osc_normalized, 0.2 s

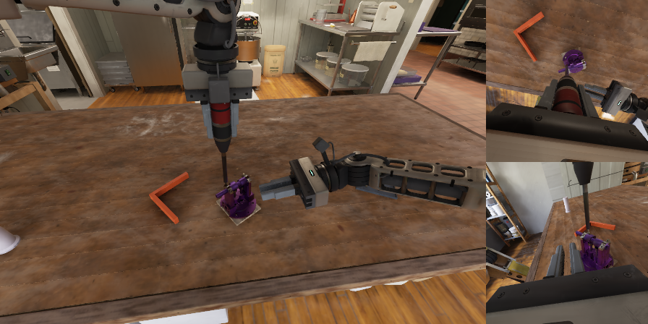R 412 -101 128, 1 98 -22, 100 -1 0, 12. L 472 -14 260, 1 1 -100, 0 -100 -1, 37. Base. Camera 124 -11 470, 75 -10 -65, -13 -99 0

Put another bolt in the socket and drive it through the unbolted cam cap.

[0.000, 0.000, 0.000, 0.000, 0.000, 0.000, 0.78, 0.001, 0.001, 0.024, 0.000, 0.000, 0.000, 1.00, 0.000, 0.000, 0.000]
